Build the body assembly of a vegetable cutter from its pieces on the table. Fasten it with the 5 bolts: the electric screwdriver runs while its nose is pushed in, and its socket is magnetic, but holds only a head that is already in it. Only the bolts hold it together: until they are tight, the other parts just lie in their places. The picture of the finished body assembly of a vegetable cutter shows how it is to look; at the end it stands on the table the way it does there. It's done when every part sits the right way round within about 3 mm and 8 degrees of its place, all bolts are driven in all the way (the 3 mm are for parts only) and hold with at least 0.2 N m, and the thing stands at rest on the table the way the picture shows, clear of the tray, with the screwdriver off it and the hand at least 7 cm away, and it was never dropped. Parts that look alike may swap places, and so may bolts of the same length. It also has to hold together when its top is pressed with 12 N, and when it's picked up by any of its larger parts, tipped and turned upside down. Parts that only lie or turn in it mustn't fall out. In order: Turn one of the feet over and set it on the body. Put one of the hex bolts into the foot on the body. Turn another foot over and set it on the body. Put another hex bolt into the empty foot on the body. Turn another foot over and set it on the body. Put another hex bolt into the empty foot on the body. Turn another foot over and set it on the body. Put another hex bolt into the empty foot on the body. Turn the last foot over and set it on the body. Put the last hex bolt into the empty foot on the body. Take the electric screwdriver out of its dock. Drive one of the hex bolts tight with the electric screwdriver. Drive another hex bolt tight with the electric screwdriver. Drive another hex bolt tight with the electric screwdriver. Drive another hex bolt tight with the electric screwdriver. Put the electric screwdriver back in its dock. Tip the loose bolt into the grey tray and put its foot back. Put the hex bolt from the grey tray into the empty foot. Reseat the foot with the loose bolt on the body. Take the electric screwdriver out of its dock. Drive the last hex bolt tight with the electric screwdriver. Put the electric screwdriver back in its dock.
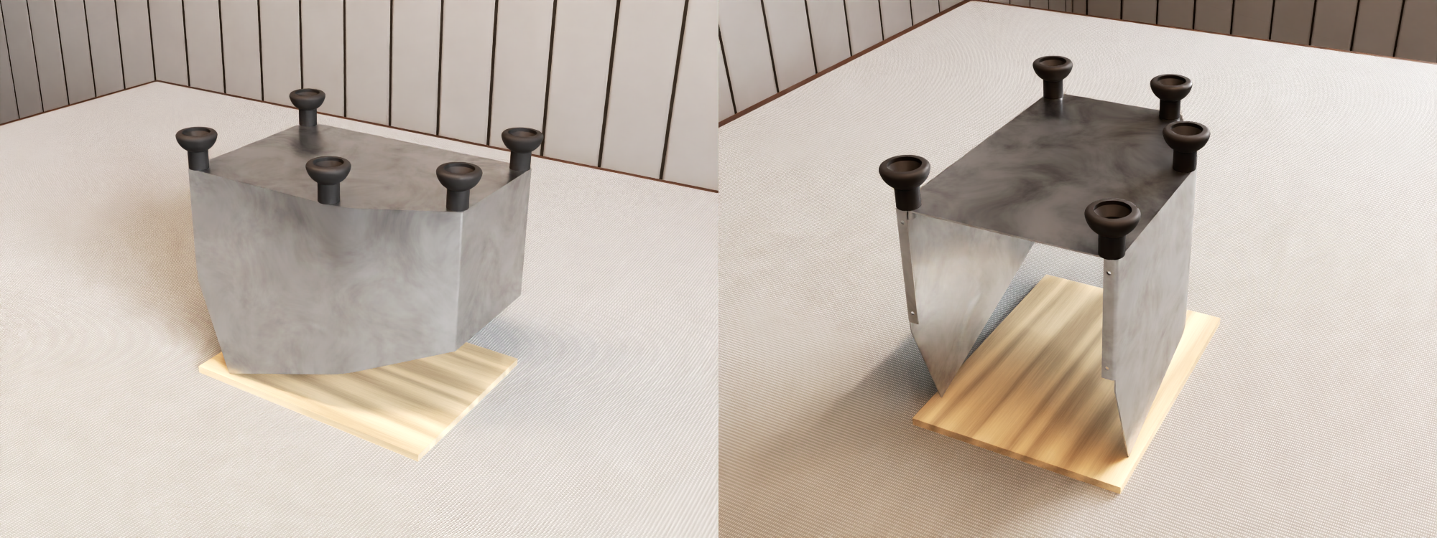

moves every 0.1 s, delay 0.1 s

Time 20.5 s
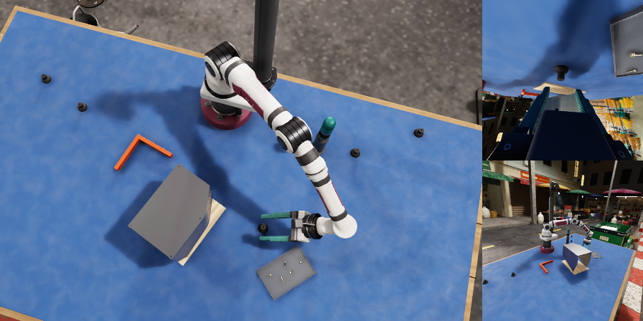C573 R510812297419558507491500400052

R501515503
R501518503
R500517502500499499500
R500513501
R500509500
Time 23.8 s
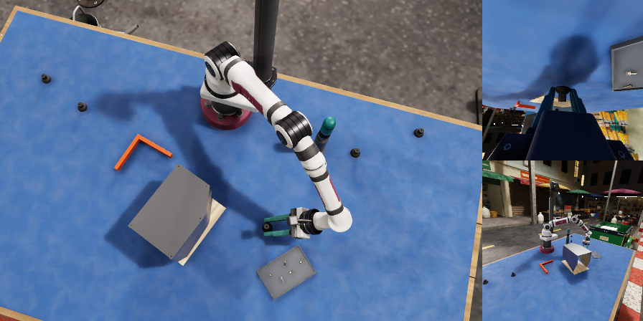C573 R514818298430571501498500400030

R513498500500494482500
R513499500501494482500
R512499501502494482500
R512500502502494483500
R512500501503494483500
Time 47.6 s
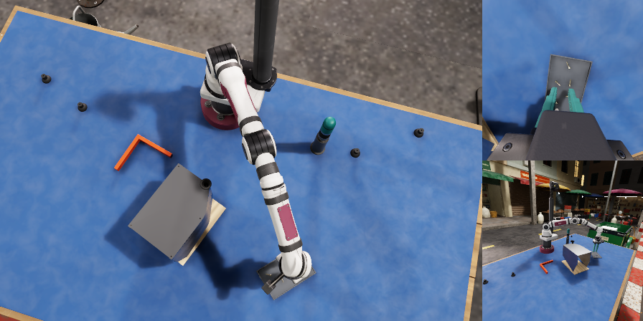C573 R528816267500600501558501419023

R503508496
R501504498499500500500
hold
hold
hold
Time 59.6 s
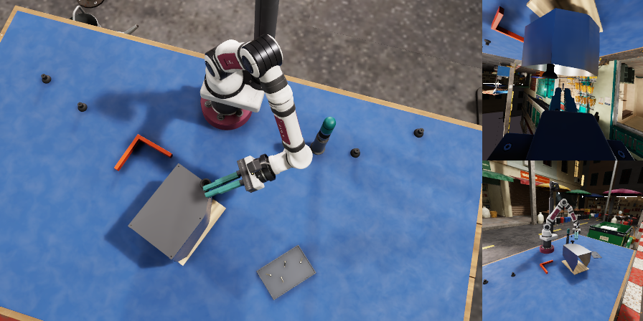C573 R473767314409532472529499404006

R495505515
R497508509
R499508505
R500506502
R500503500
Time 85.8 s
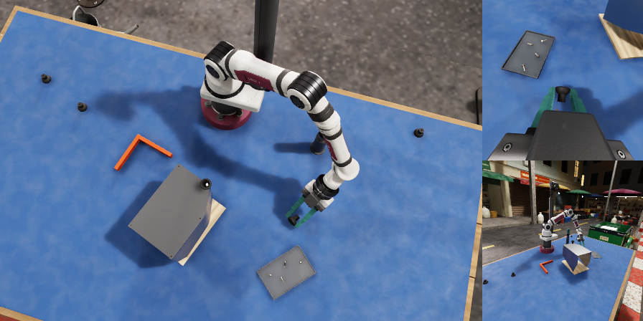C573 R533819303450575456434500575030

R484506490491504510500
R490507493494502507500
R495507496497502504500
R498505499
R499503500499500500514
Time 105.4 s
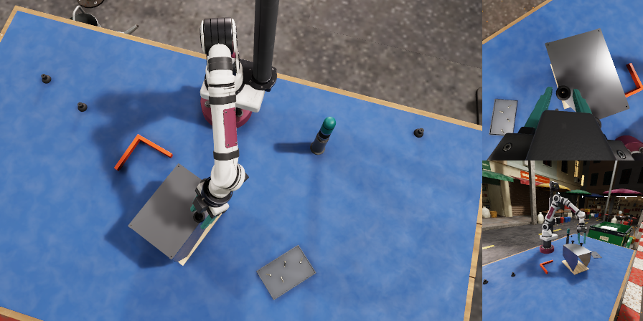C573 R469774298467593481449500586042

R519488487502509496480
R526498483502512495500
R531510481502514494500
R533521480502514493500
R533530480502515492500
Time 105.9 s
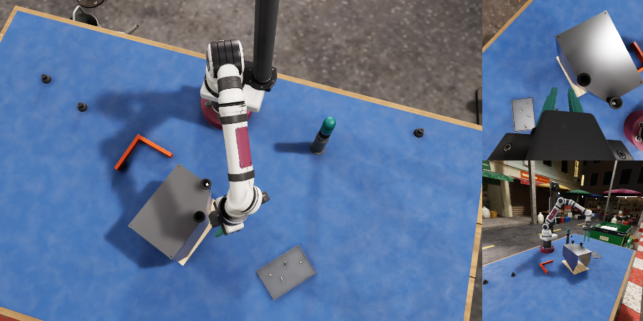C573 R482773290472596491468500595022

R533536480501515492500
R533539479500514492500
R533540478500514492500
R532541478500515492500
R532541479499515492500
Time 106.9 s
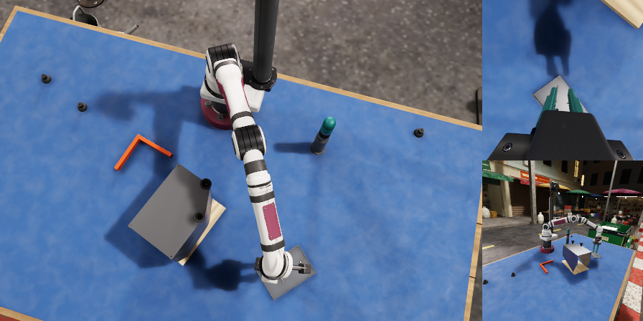C573 R515813267496600501520499598022

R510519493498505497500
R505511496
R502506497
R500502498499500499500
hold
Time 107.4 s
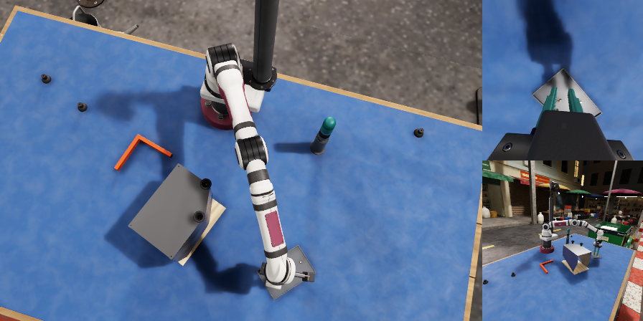C573 R519821265500600500526500597022

hold
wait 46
R500499500
R500496500
R500493499500499500500
R500490499500498500500
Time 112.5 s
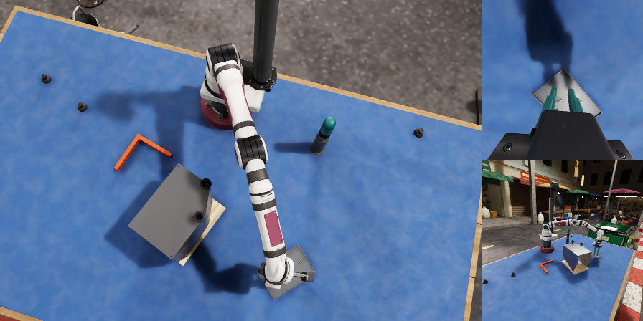C573 R519820265500600500526500597022

R500489500500495500500
R501490500500491500500
R501493500500487500500
R501497500500484500500
R502500500500483500500
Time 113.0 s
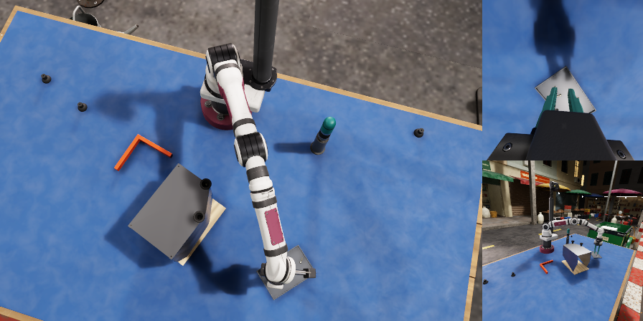C573 R519815264501600499513500599022

R503501499500482500500
R502501499500481500500
R501501500500482500500
R501501500500482500500
R502500499500482500500
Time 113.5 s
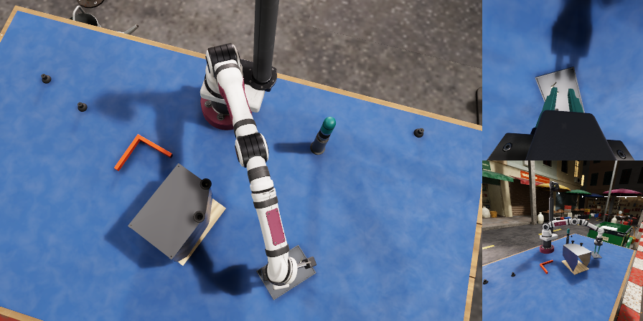C573 R520815265501600500479500598022

R502500499500482500500
R502501500500482500500
R502501500500481500500
R502501500500481500500
R502501500500482500500
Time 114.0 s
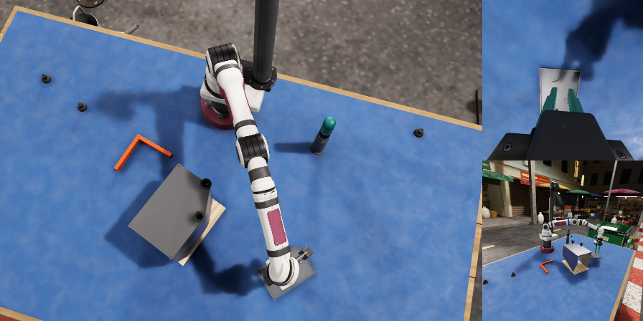C573 R521815264501600500447501585022

R502501500500482500500
R501501500500482500500
R501501500500482500500
R502501500500482500500
R502500500500481500500
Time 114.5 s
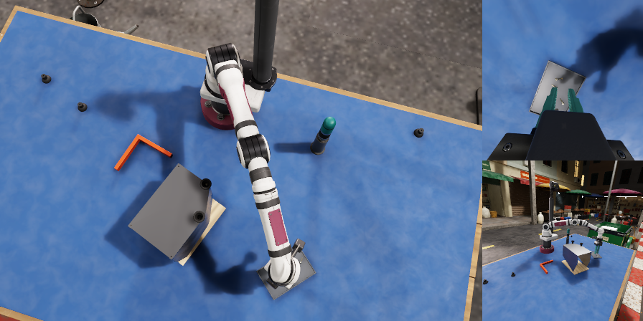C573 R522816265501600500422500562022

R502500500500481500500
R502501499500482500500
R502501499500482500500
R502501500500482500500
R502501500500482500500
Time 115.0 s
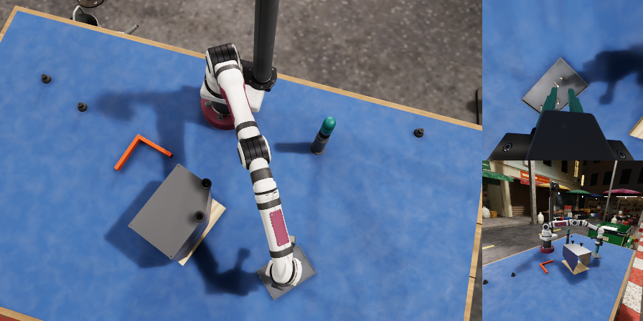C573 R522816264500600500405500532022

R502501500500481500500
R502501499500481500500
R502501499500482500500
R501501500500482500500
R501501500500482500500
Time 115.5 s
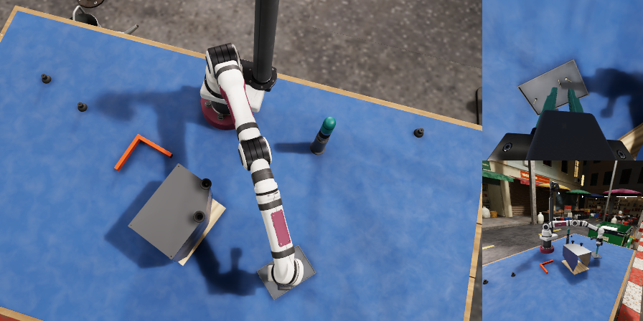C573 R523817264500600500400500497022

R501502500500483500500
R501503499500484500500
R501504499500487500500
R501506499500491500500
R501506500500494500500
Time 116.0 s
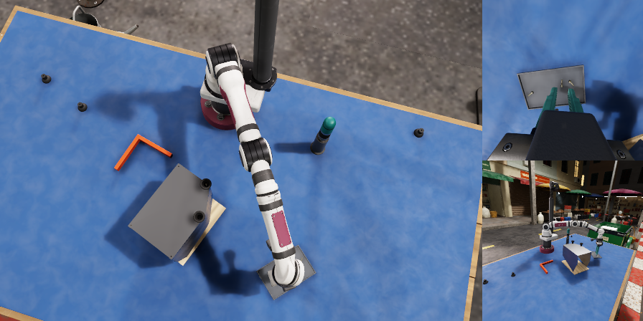C573 R524818264500600501406500467022

R500505500
R500503500
hold
hold
hold
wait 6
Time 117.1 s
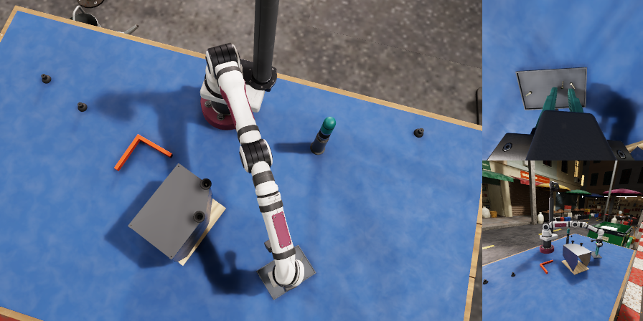C573 R524820264500600501407500462022

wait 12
R500501500500500500492
R500502501
R500504502500501500500
R501505502500502500500
R501506501
R500506500499501501500
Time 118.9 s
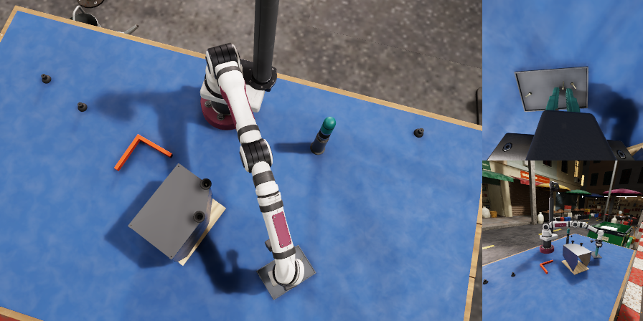C573 R524822265500600501407500464014

R499505500
R500504500500500500500
R500504500
R500500500
hold
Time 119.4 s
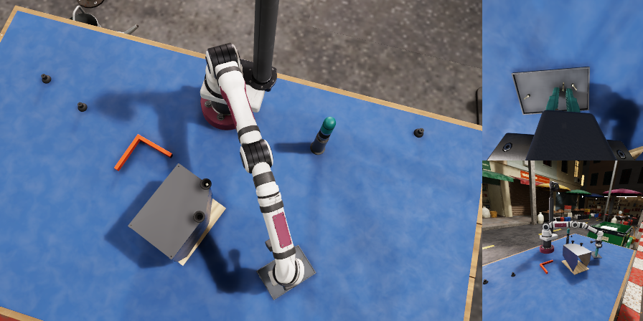C573 R524824265500600500407500464014

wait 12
R500500500500500500496
hold
hold
R500500500500500500497
hold
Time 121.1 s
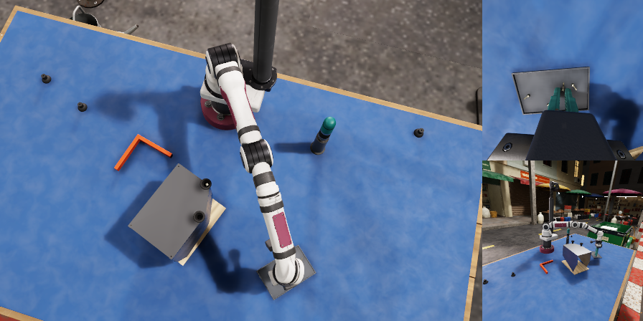C573 R524824265500600500407500464007

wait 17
R500499500
R500497500
R499494501
R497489502501498501500
R494483503503496502500
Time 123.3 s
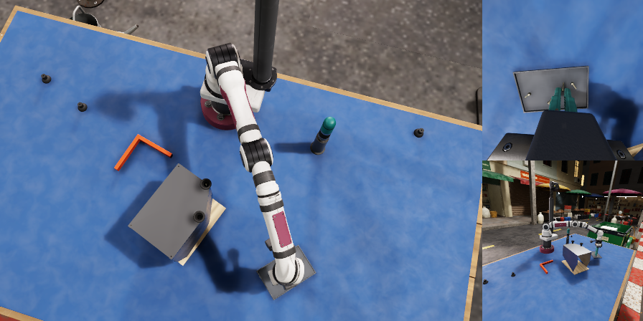C573 R524822265499600500407500464007

R487479505505494502500
R480477508506491503500
R475474510506487503500
R470472512505484503500
R467471513504483502500
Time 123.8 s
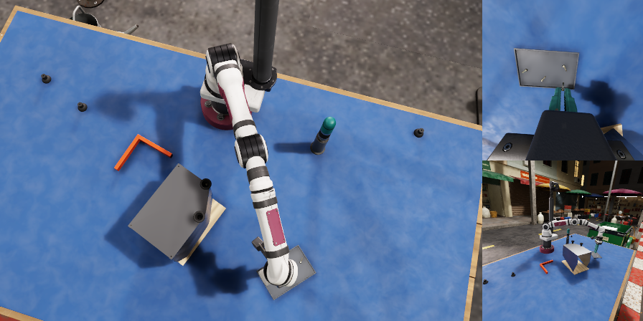C573 R514810268494600508414499448007

R467471514502482502500
R467471514501482502500
R467471514502482502500
R468472513504482503500
R469474512505484506500
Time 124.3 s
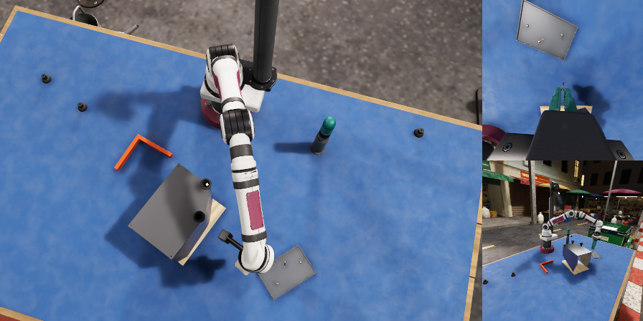C573 R496794276489599508436499423007

R472477512506486509500
R475480511507487511500
R478481508507488513500
R480483506507490514500
R482486506507491516500
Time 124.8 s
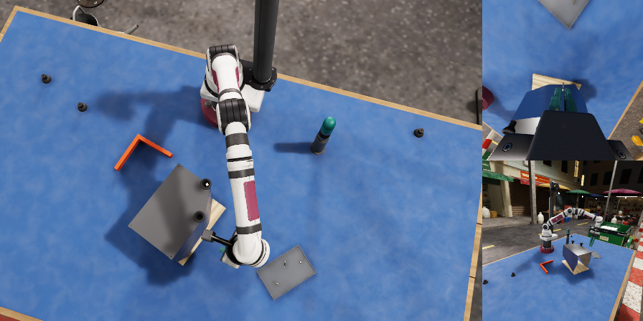C573 R483782281470594514457499410007

R483487507507492517500
R485487506507493517500
R486488505506493517500
R487489505506494517500
R488489505505494517500
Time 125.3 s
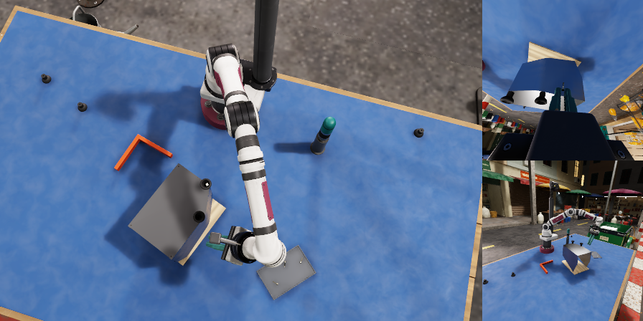C573 R475775284442579518470500405007

R488489504505494518500
R489489504505495518500
R490490503504495518500
R490490503504495518500
R491491503503495517500
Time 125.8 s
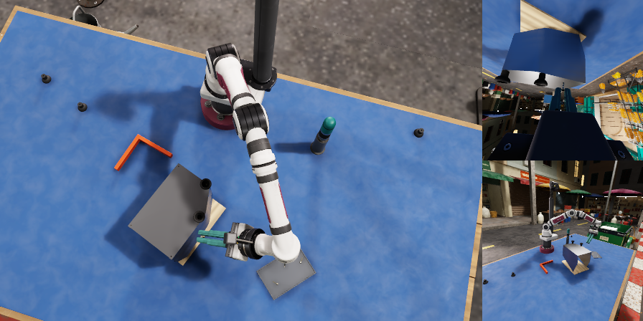C573 R469769286418555517479500402007

R492492503503496515500
R494495502502497513500
R495498502501498510500
R496501502501499506500
hold
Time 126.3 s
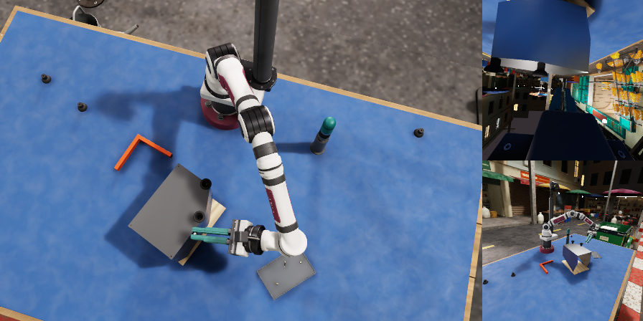C573 R466766287407533514485500401007

hold
hold
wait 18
R500500503500500501500
R501500507
R502500513
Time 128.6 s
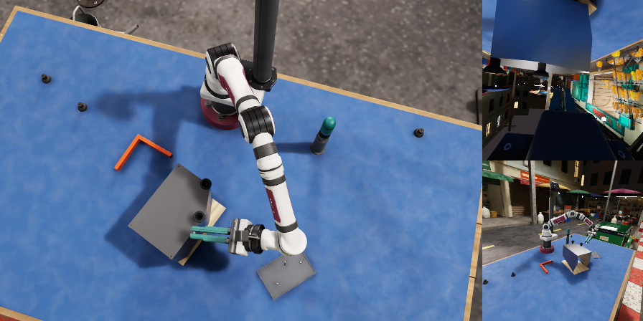C573 R465767288406532514485500401007

R502501519
R502502521
R502503520
R502505514
R501508508
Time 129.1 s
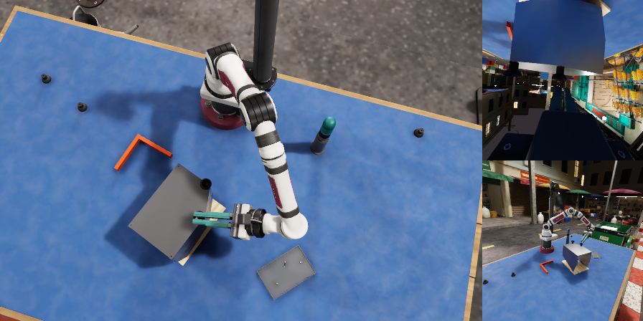C573 R467768298406532513486500401007

R500508504
R500506501
hold
hold
hold
hold
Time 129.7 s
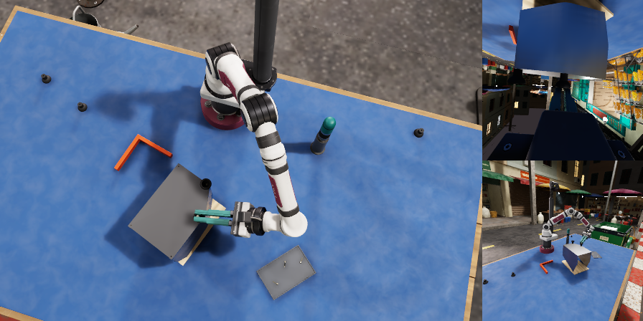C573 R467771299406532514485500401007

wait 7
R500500500500500501514
hold
R500500500500500500500
hold
hold
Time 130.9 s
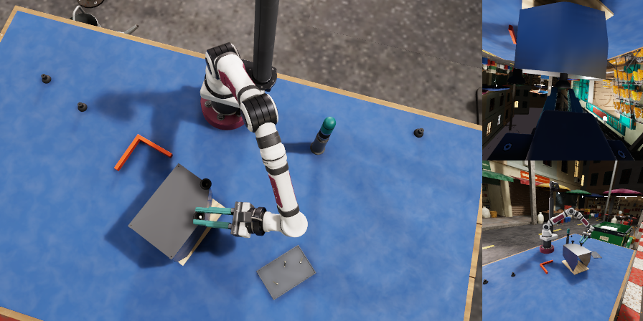C573 R467771299406531514485500401021

hold
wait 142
R501498500
R501495500
R503491499500501498500
R506488498499503496500
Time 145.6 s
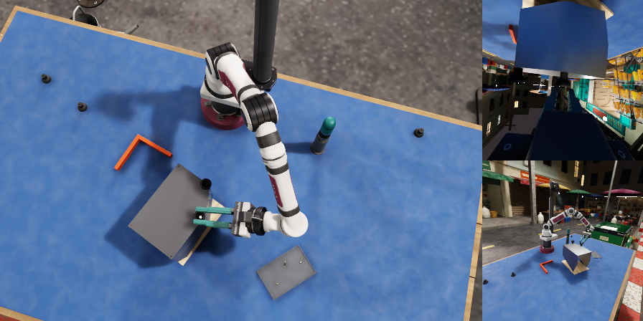C573 R467770299406531514485500401021

R511491496499505494500
R517495494498507491500
R522501493497508488500
R526506493496510486500
R530509493496511485500
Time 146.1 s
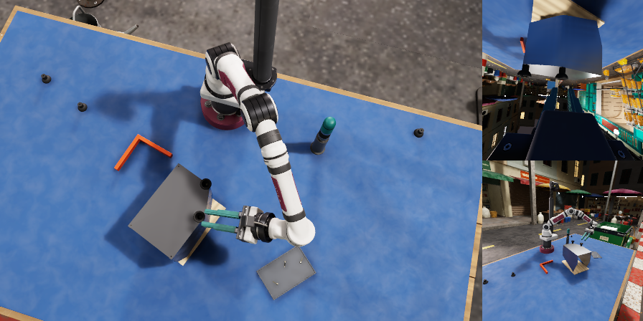C573 R474766296413545522475500403021

R533511493495511485500
R536512495494511486500
R538513498494511486500
R539513501493512486500
R541512503493513486500
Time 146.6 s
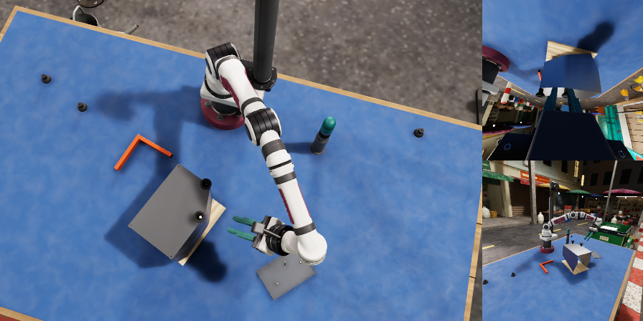C573 R492772293434568532456500410021

R543511506492513487500
R544512509492513487532
R546512513491513488500
R547511516491514489500
R548510520491515489500
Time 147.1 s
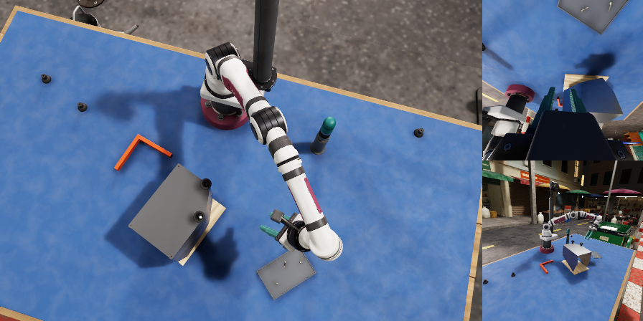C573 R515778297459585533437499423038

R548510523492516490500
R547510527492516492500
R545510531492516493500
R543510533493517494500
R542510534494517495500
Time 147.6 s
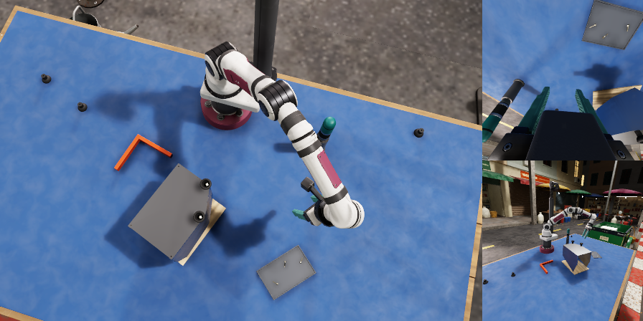C573 R540784310480594526418498443053

R540511535495517496500
R539512537497518497500
R538513539499519498500
R536513539500519498500
R534513539502519499500
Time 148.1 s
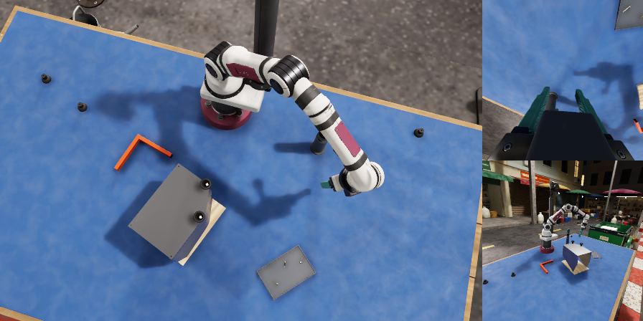C573 R562790329492597522404499472053

R533513538504519500500
R533513535506519500500
R534513532507519499500
R535512529509518498500
R536512527510517498500
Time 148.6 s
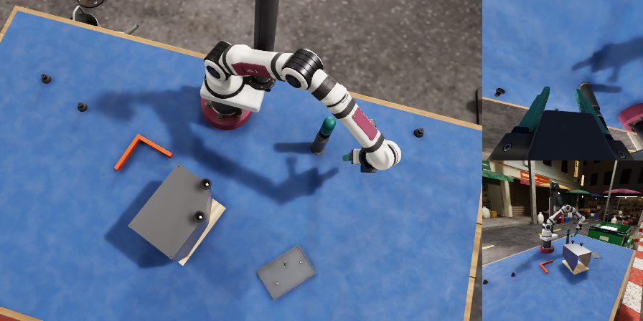C573 R581797348501595530400499506053

R539511524511517497500
R541510522511517496500
R541510519511516495500
R540510517511516495500
R540509518512516494500
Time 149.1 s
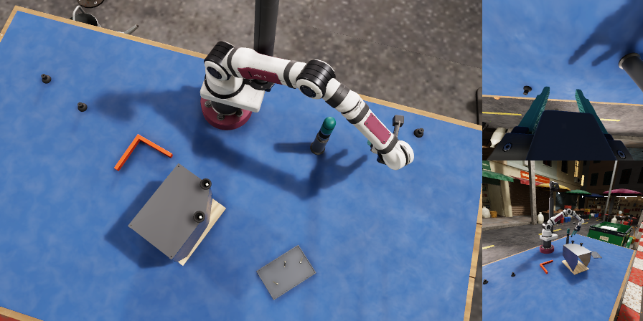C573 R602802360516588545406500535053

R540509519512516493500
R540509518511516492500
R539510517511516492500
R539510516511515491500
R538510516510515491500
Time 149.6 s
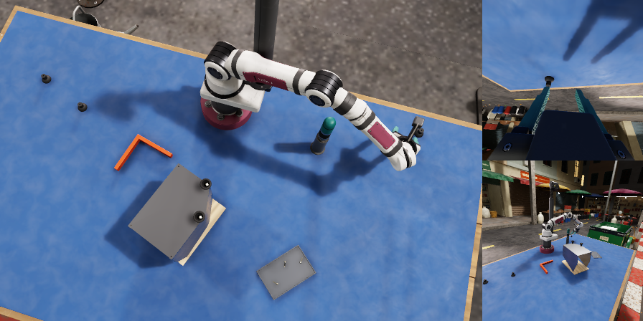C573 R623807369539574554419500559053

R533509515508513492500
R527507512507512493500
R519505508505509494500
R511503504503506496500
R505502501
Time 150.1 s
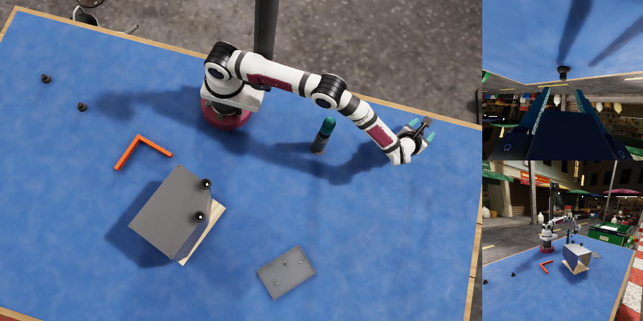C573 R639811376559560554433500574053

hold
hold
hold
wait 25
R500503500
R500506501
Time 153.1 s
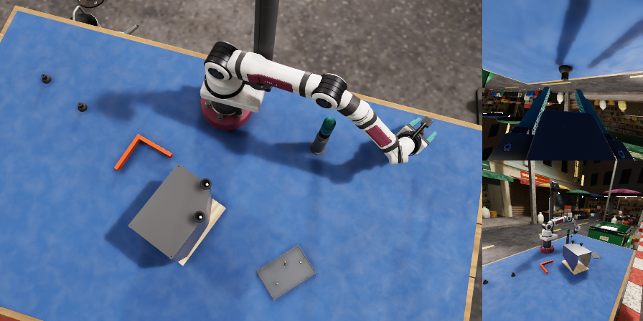C573 R641811376561559553435500576053

R499511501
R499515501
R499517501
R499516501
R499514500
